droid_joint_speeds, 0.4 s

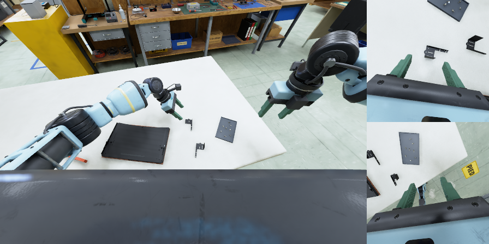R joints 113 65 -87 119 -87 94 60, 415 -313 1022, 0 0 -100, -10 -99 0, 59. L joints 81 16 -72 62 92 -65 -60, 573 14 839, -5 -58 -82, -100 7 1, 74. Torso joints 460. Base. Head 0 56. Camera 151 0 1364, 56 0 -83, 0 -100 0

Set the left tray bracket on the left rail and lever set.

[0.01, 0.00, 0.01, 0.00, 0.01, 0.01, 0.00, 0.46, -0.05, -0.10, -0.10, -0.12, 0.02, 0.14, -0.08, 0.53, -0.003, 0.000, 0.000, 0.000, 0.00, 0.00]
